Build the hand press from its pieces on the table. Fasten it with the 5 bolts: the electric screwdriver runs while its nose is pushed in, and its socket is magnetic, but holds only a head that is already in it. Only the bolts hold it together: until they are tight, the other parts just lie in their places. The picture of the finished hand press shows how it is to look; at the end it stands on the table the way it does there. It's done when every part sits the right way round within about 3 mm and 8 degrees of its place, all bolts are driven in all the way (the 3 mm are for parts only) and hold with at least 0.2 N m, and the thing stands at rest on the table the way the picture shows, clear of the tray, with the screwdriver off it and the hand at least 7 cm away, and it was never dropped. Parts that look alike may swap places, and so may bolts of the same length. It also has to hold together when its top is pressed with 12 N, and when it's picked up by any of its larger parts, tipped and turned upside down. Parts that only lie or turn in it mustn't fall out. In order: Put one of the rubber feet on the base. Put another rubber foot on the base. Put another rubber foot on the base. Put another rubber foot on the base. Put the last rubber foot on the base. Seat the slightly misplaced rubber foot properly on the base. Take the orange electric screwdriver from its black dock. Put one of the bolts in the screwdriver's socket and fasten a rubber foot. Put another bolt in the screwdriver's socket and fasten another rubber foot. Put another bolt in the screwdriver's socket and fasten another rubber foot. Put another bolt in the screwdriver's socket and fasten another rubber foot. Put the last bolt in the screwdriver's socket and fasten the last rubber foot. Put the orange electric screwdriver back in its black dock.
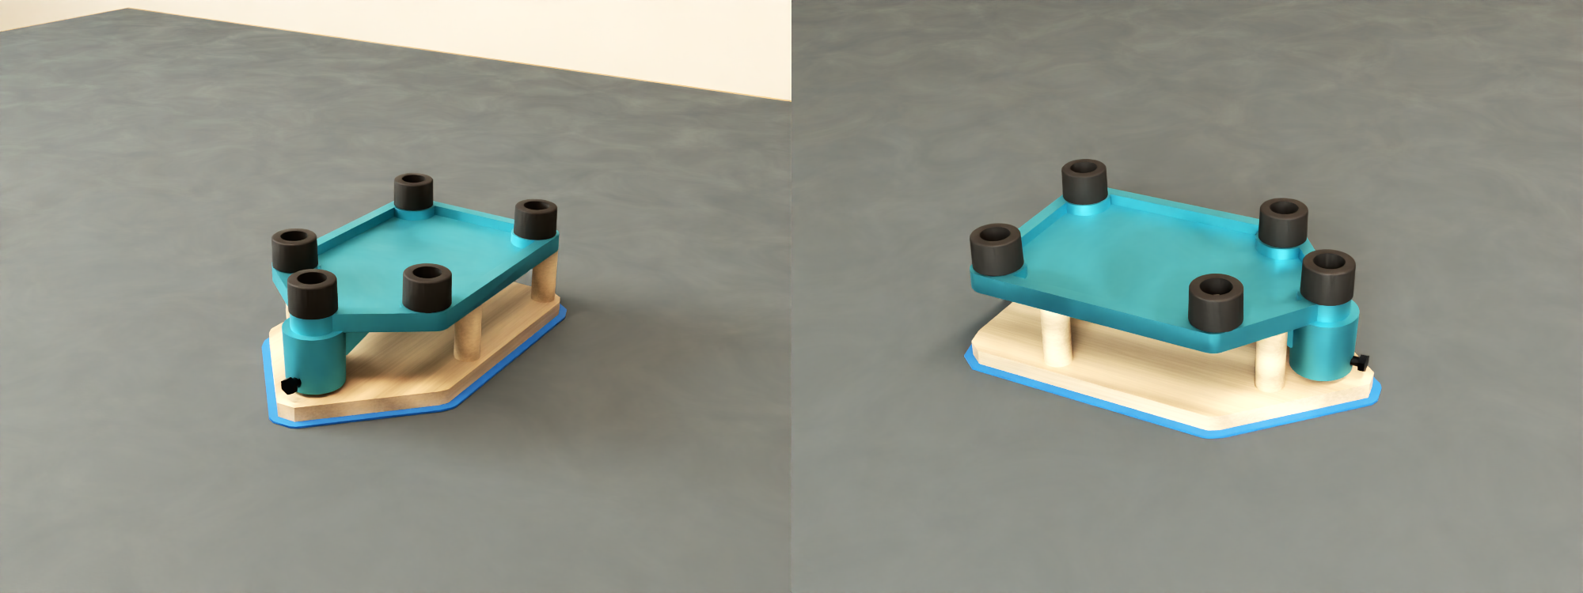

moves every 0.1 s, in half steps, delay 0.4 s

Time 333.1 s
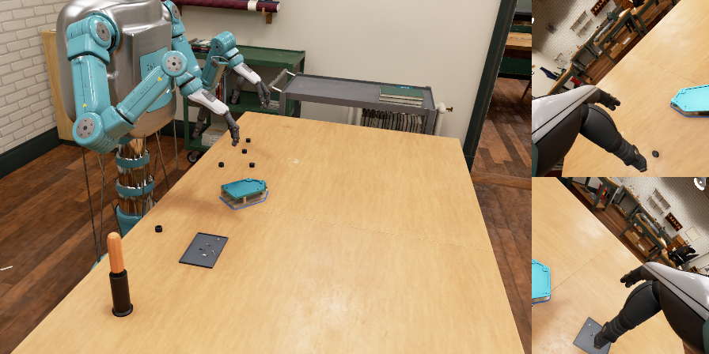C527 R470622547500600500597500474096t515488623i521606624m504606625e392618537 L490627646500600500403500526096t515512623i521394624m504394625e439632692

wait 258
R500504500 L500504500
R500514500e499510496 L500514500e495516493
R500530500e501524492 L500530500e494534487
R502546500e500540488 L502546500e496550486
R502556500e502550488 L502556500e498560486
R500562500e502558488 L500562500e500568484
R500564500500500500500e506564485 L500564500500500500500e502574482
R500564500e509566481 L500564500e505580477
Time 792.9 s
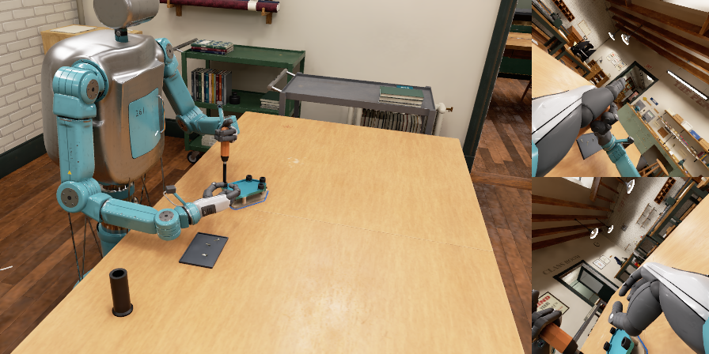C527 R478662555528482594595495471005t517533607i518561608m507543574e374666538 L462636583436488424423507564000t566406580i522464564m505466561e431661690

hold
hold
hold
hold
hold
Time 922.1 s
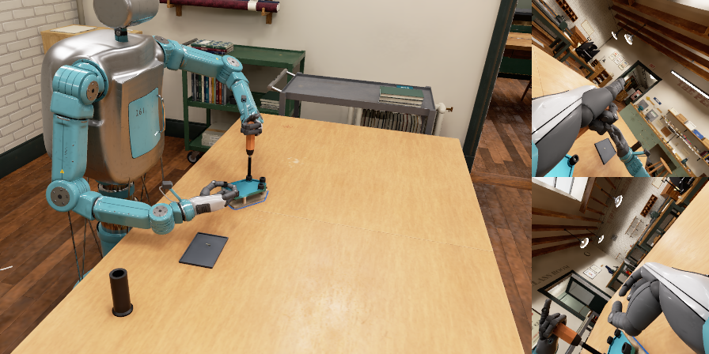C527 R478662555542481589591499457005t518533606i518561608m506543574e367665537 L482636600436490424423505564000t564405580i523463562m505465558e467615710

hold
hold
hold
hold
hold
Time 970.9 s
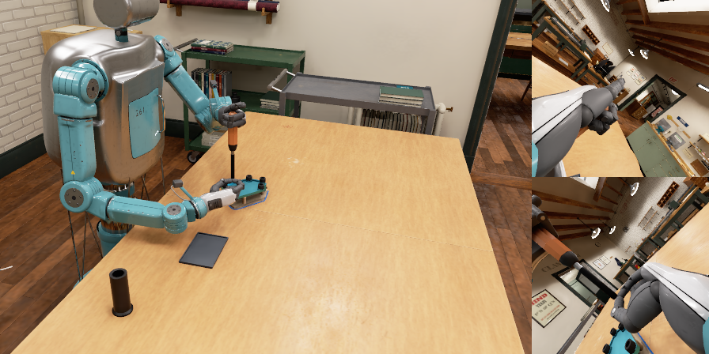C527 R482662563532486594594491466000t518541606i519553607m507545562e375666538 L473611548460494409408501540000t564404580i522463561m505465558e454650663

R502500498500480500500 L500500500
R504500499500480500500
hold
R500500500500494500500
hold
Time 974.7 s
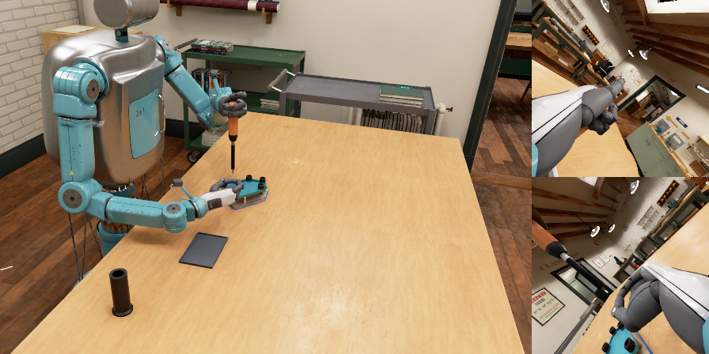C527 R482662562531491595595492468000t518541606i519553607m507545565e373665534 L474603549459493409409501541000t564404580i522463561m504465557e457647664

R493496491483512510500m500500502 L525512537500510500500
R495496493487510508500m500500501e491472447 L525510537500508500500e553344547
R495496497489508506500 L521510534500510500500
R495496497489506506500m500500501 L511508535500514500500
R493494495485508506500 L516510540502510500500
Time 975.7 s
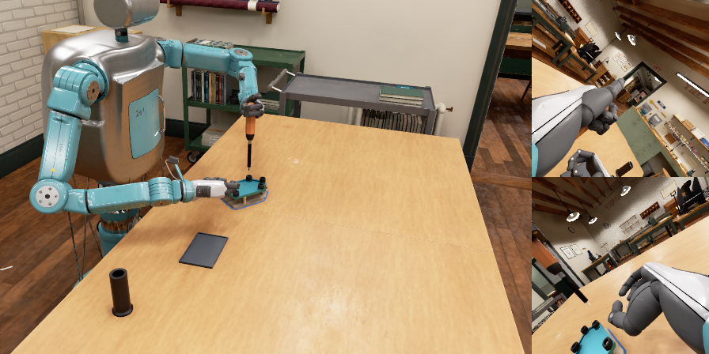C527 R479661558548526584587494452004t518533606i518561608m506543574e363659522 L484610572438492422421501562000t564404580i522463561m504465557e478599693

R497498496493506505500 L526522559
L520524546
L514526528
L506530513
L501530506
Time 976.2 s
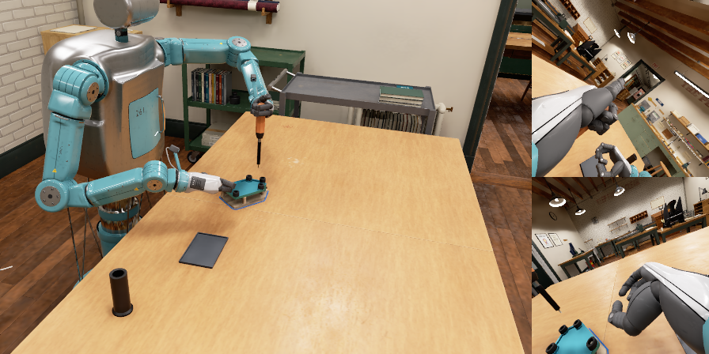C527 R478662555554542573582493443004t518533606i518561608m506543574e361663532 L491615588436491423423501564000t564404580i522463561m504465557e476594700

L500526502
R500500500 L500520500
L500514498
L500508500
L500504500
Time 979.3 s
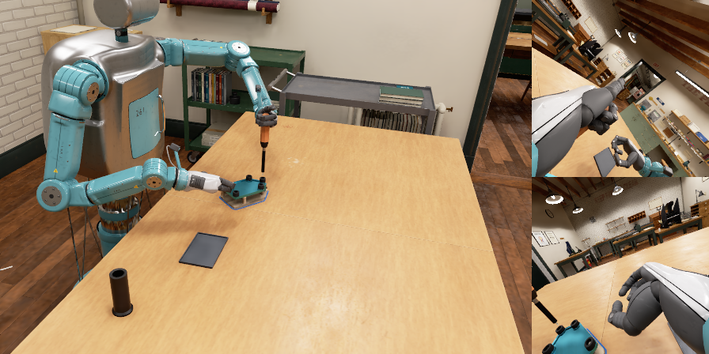C527 R478662555554544571581494442004t518533606i518561608m506543574e362663533 L494626595436491424423501564000t564404580i522463561m504465557e475599701

L501510504
L500508502
L500506500
L500504498
hold
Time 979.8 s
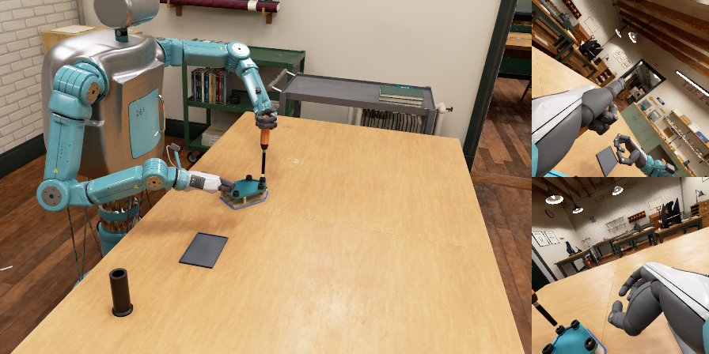C527 R478662555554544571581494442004t518533606i518561608m506543574e362663533 L494629597436491424423501564000t564404580i522463561m504465557e475600702

hold
hold
hold
hold
hold
hold
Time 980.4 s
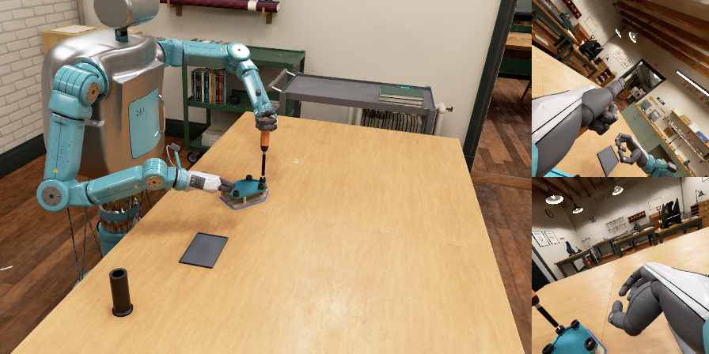C527 R478662555554544571581494442004t518533606i518561608m506543574e362663533 L494630597436491424423501564000t564404580i522463561m504465557e475601701

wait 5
L498500500
L498502500
hold
L500502500
L500504500
L500504500
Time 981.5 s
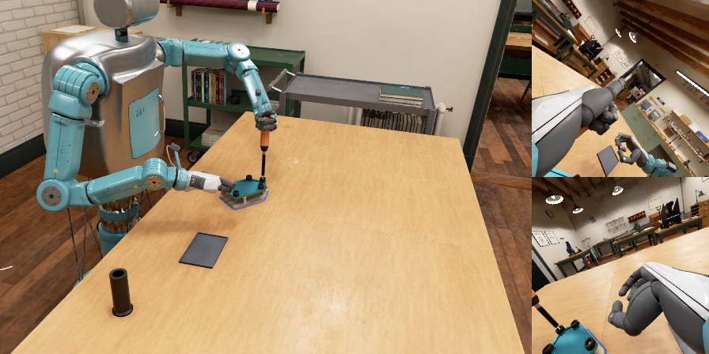C527 R478662555554544571581494442004t518533606i518561608m506543574e362663533 L494630597436491424423501564000t564404580i522463561m504465557e475601701

L500504500
hold
L498502500
L498502500
L500504500
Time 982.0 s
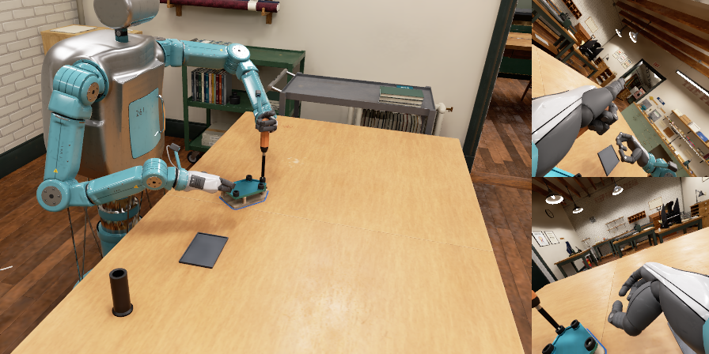C527 R478662555554544571581494442004t518533606i518561608m506543574e362663533 L494631597436491424423501564000t564404580i522463561m504465557e475602701

L500504500
hold
hold
hold
hold
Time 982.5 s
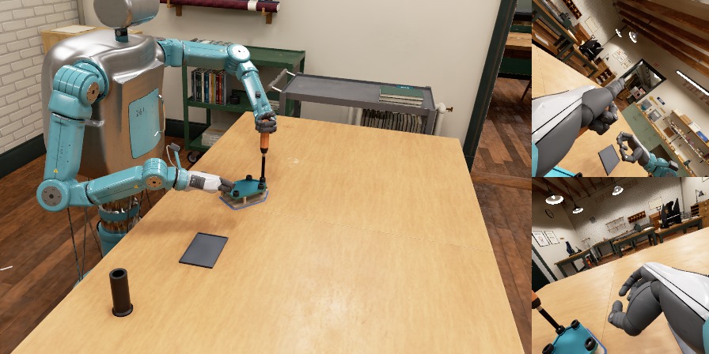C527 R478662555554544571581494442004t518533606i518561608m506543574e362663533 L494632597436491424423501564000t564404580i522463561m504465557e475602701

hold
Le488532516
hold
Lt498499499
L500498500t495498499
Lt494497499
Lt494497499
hold
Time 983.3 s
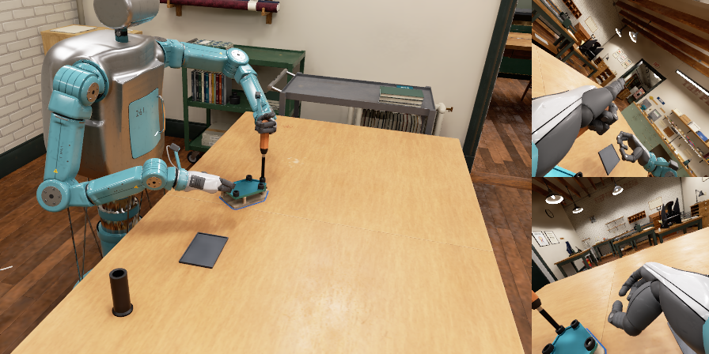C527 R478662555554544571581494442004t518533606i518561608m506543574e362663533 L494633597436491424423501564000t564404580i522463561m504465557e473606703

Lt497499499
hold
Lt501501500
hold
L500502500
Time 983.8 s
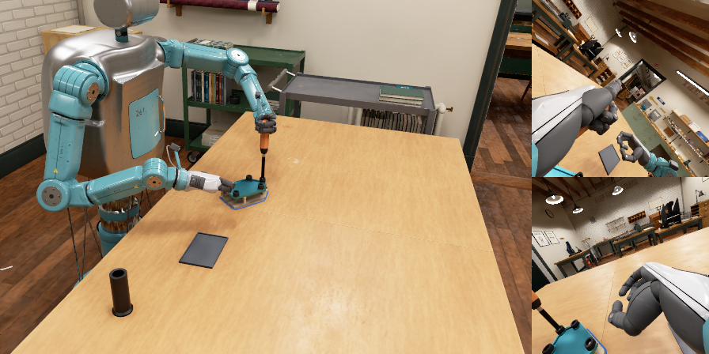C527 R478662555554544571581494442004t518533606i518561608m506543574e362663533 L494632597436491424423501564000t557401578i522463561m504465557e473606703

L500508500t500499500
L500512500t498499500
L500514500
hold
Lt502501501
Lt505502501
Lt507503501
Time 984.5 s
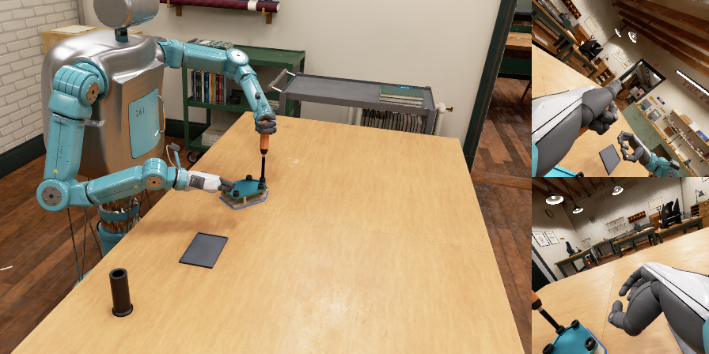C527 R478662555555544571581494442004t518533606i518561608m506543574e362663533 L494633597436492424423501564000t556401578i523463561m505465557e474607702

Lt506503501
hold
hold
L502508500t498499500e494520503
Lt495497499
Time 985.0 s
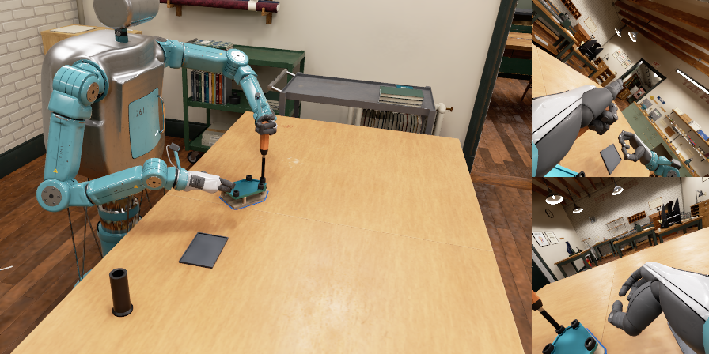C527 R478662555555544571581494442004t518533606i518561608m506543574e362663533 L494634597436492424423501564000t561403579i523463561m505465557e474607702

L500510502t493497499
hold
Lt498499500
Lt502501500
L500510502t503501500
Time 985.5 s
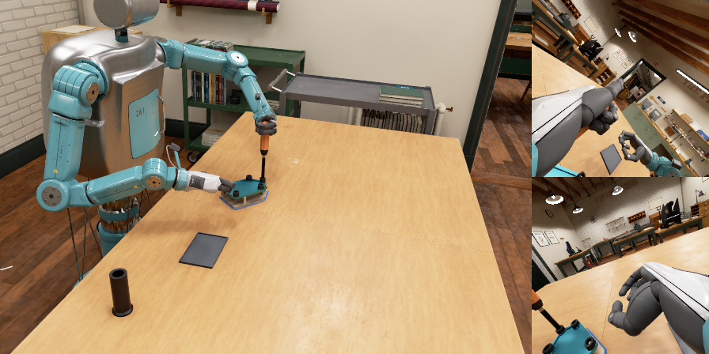C527 R478662555555544571581494442004t518533606i518561608m506543574e362663533 L494634597436492424423501564000t561403579i523463561m505465557e473609703

Lt505502501
hold
hold
L502510500t501501500
hold
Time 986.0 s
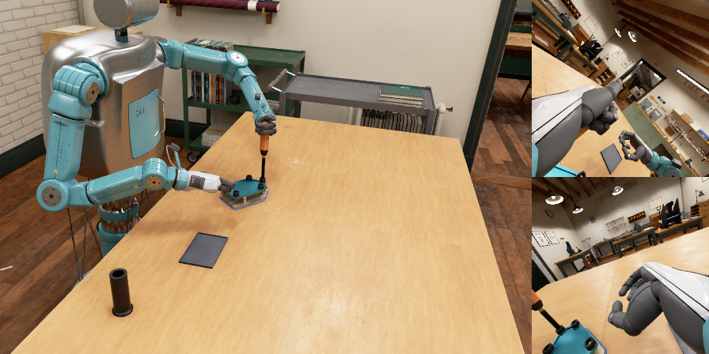C527 R478662555555544571581494442004t518533606i518561608m506543574e362663533 L494634597436493424423501564000t561403579i523463561m505465557e473609703

hold
hold
Lt497498500
L498510502t494497499
Lt493497499
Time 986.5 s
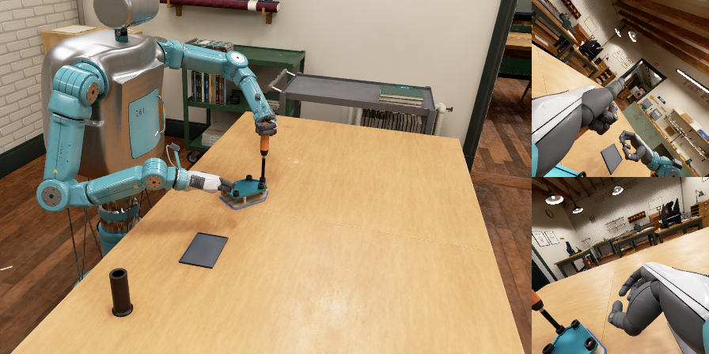C527 R478662555555544571581494442004t518533606i518561608m506543574e362663533 L494635597436493424423501564000t564405580i523463561m505465557e473609703

Lt496498499
Lt501500500
Lt504501501
L500510502t506503501
hold
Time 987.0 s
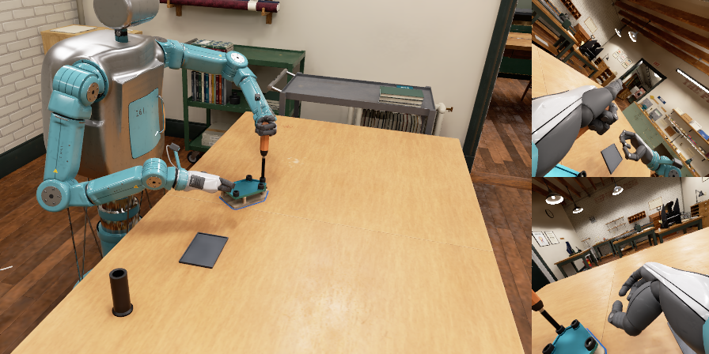C527 R478662555555544571581494442004t518533606i518561608m506543574e362663533 L494635597436493424423501564000t558402579i523463561m505465557e473609703

hold
L500510500
hold
hold
hold
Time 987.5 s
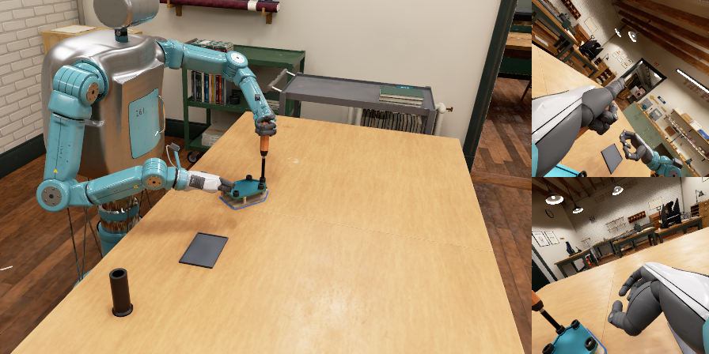C527 R478662555555544571581494442004t518533606i518561608m506543574e362663533 L494635597436493424423502564000t565405580i523463561m505465557e473609703

hold
L500510502
hold
hold
hold
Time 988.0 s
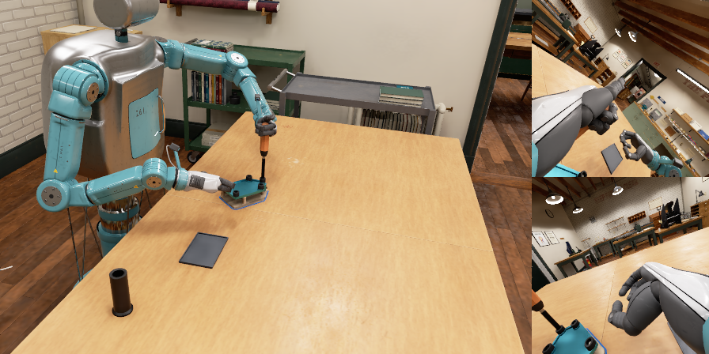C527 R478662555555544571581494442004t518533606i518561608m506543574e362663533 L494635597436493424423501564000t565405580i523463561m505465557e473609703

hold
L500510500
hold
hold
L500510502
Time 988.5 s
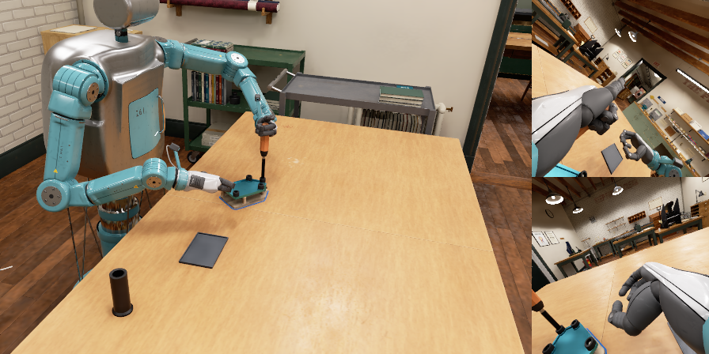C527 R478662555555544571581494442004t518533606i518561608m506543574e362663533 L494635597436493424423501564000t565405580i523463561m505465557e473609703

hold
hold
hold
L500510502
hold
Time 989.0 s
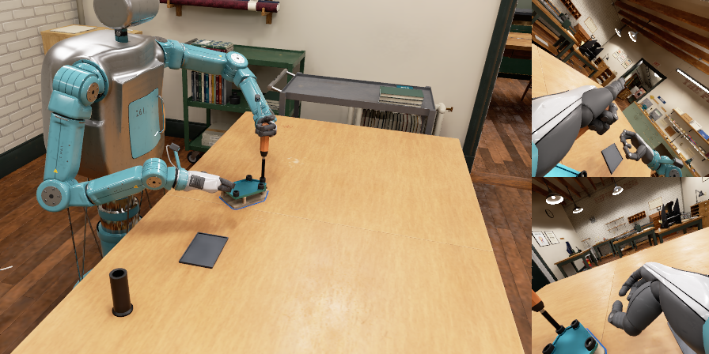C527 R478662555555544571581494442004t518533606i518561608m506543574e362663533 L494635597436493424423502564000t565405580i523463561m505465557e473610703

hold
hold
hold
L500510500
hold
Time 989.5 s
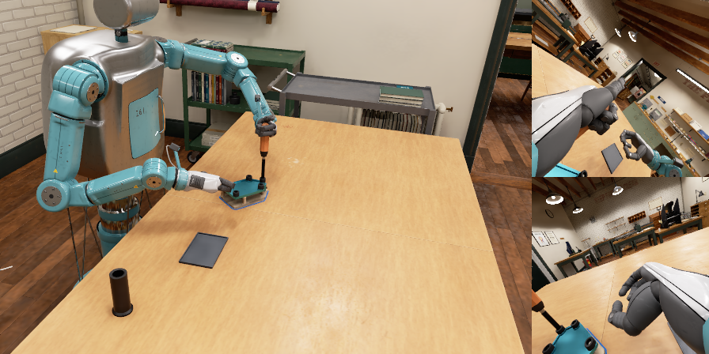C527 R478662555555544571581494442004t518533606i518561608m506543574e362663533 L494636597436493424423502564000t565405580i523463561m505465557e473610703

L500510502t497498500
Lt494497499
hold
Lt497499500
Lt502501500
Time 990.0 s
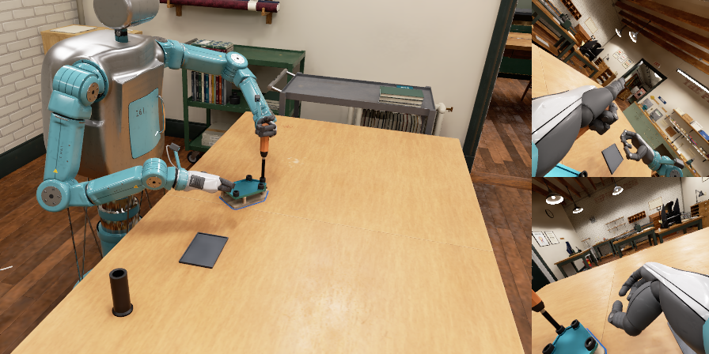C527 R478662555555544571581494442004t518533606i518561608m506543574e362663533 L494636597436493423423502564000t564404580i523463561m505465558e473610703

Lt505502501
hold
hold
hold
hold
